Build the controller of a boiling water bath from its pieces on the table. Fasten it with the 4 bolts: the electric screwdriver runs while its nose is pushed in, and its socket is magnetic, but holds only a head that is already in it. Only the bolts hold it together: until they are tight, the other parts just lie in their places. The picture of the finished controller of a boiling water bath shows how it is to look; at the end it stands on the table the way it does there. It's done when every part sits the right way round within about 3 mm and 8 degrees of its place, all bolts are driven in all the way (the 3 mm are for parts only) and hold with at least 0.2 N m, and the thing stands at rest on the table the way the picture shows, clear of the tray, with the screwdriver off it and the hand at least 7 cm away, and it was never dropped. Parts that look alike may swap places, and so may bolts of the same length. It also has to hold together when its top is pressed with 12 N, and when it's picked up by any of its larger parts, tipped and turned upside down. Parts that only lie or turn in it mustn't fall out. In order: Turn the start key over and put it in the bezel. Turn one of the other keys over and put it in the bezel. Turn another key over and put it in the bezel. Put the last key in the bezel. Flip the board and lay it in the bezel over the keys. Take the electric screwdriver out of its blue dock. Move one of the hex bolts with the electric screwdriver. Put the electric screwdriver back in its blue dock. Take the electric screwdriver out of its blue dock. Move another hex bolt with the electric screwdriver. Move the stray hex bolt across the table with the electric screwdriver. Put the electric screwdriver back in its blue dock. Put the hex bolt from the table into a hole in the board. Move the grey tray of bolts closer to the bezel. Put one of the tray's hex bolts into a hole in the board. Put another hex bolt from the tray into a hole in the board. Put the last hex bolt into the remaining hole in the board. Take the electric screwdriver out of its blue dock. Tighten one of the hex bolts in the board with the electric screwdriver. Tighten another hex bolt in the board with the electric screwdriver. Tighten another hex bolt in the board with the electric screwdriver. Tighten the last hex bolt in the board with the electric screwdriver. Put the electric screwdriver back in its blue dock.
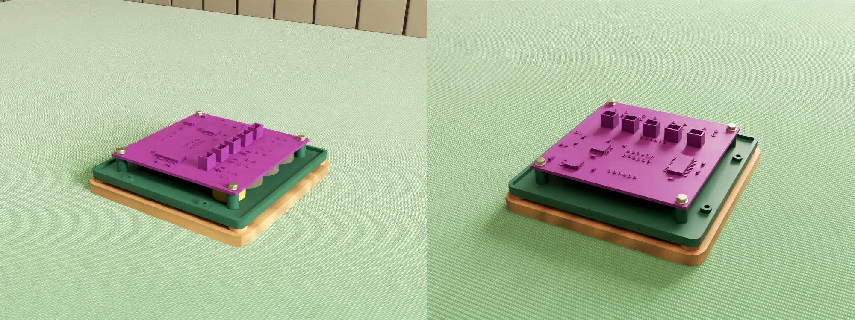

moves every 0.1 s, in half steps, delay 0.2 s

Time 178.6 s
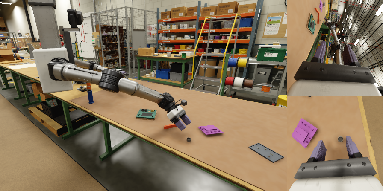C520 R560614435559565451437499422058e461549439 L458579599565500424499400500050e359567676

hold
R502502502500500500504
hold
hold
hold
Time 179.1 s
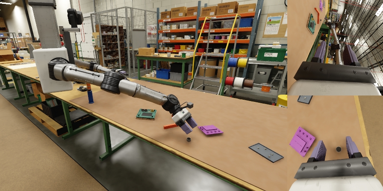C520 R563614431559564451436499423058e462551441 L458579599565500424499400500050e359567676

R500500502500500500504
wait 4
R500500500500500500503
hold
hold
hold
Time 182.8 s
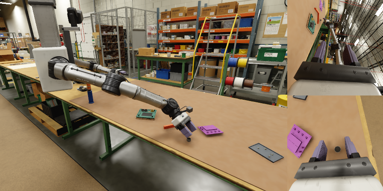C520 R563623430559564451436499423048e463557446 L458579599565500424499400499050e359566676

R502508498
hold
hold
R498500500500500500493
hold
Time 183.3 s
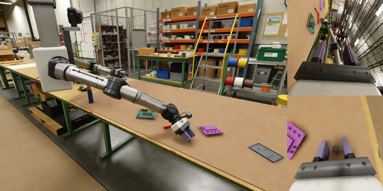C520 R563627430559564451436499423038e463560448 L458579599565500424499400500050e359566676

R500500500500500500493
hold
R500500502500500500493
hold
R500500500
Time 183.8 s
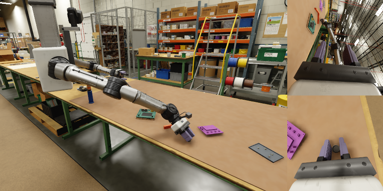C520 R563627430559564451436499423022e463559448 L458579599565500424499400500050e359566676

hold
R500500500500500500493
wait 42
R500492500
R500472500
R499452504
R494436513500498500500
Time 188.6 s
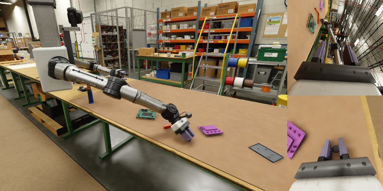C520 R562625430559564451436499423021e463557446 L458579599565500424499400499050e359566676

R480440535500496500500
R462464565500490500500
R451486589500484502500
R446498597500484502500e492476481
R446500599500484500500
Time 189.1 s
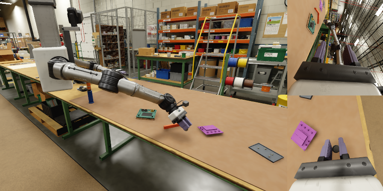C520 R555613443562564455442499419021e459546435 L458579599565500424499400500050e359566676

R446500599500484500500
R446502597500486500500
R446502599500486500500 L500500500
R446504599500484502500e510494519
R448502599500484502500
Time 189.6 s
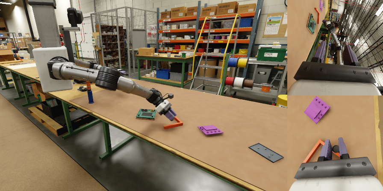C520 R541613467567564463453499412021e459544434 L458579599565500424499400500050e359567676

R448500599500484500500
R444504600500484500500
R444502600502484500500e519500540
R446502599500484500500
R448502597500486500500
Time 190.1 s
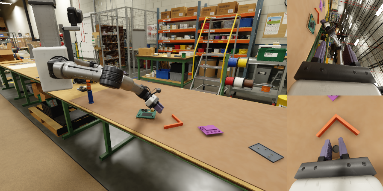C520 R526613494572564474467499406021e463543443 L458579599565500424499400500050e359566676

R447506595500486502500
R455512578500486502500
R475522545500492500500
R492524515
R498514502
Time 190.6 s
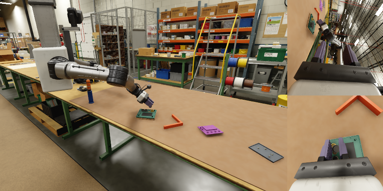C520 R513615518575565483479499402021e467546455 L458579599565500424499400499050e359566676

hold
hold
hold
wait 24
R500504500e500496504
R500518500
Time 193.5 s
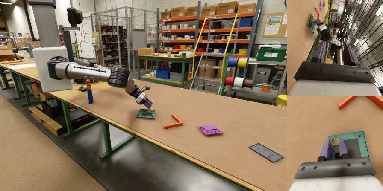C520 R513617519575564483479499402021e468548456 L458579599565500424499400500050e359566676

R502528502
R500520502
hold
hold
hold
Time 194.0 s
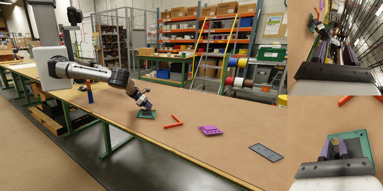C520 R513622519575564483479499402021e468549457 L458579599565500424499400500050e359566676

hold
hold
hold
R500500500
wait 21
R500502500
R498506500
R498510500
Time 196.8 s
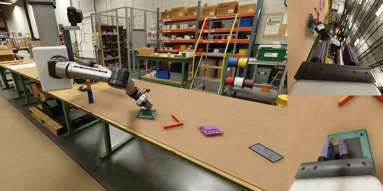C520 R513622519575564483479499402021e468549457 L458579599565500424499400500050e359566676

R500512500
R500512500
R500510500
hold
hold
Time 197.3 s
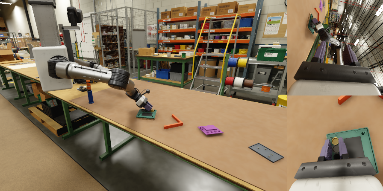C520 R513624519575564483479499402021e468551458 L458579599565500424499400500050e359566676

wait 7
R500502500502500500514
R500502500502500500507
R500500500500500500500
hold
R500500502
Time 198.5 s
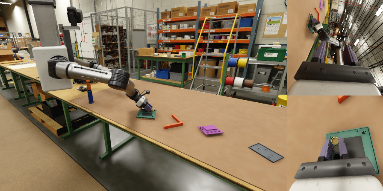C520 R513625519575564484479500402022e467551458 L458579599565500424499400500050e359566676

hold
hold
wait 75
R500498500
R500482500
R500462498
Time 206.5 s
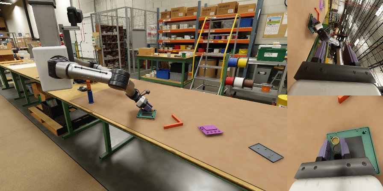C520 R513625519575564484479499402028e468551458 L458579599565500424499400500050e359566676

R500442498
R500428500
R500420502
R500422502e498452486
R502434500
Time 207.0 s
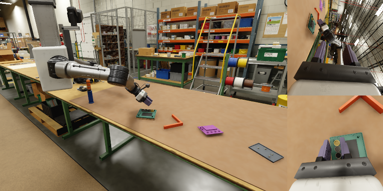C520 R512608519575564484480499402028e467543454 L458579599565500424499400500050e359566676

R502450500
R500474500
hold
hold
hold
